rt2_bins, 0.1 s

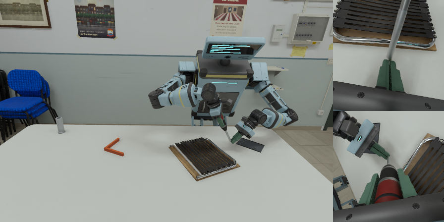R 451 -73 197, -13 49 -86, 90 -30 -30, 37. L 422 16 57, 18 -69 -70, -97 -26 0, 2. Base. Camera 1411 -408 654, -92 2 -38, 1 100 2

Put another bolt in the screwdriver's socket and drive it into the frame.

0 128 128 128 121 144 99 193 128 128 128 128 128 128 255 128 128 128
